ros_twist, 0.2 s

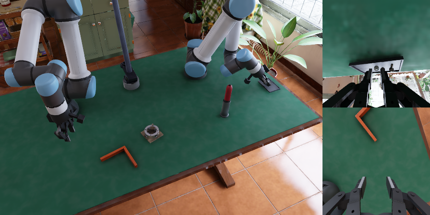R 430 -400 962, 1 0 -100, 87 -50 0, 46. L 362 745 794, 19 63 -75, -96 29 0, 19. Camera 1264 -281 1825, -66 25 -71, 38 92 -4

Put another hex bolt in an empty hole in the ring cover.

right_twist: {linear: {x: 0.000, y: 0.000, z: 0.000}, angular: {x: 0.00, y: 0.00, z: 0.00}}
right_gripper: {position: 0.046}
left_twist: {linear: {x: -0.004, y: 0.003, z: -0.001}, angular: {x: 0.00, y: 0.00, z: 0.00}}
left_gripper: {position: 0.016}
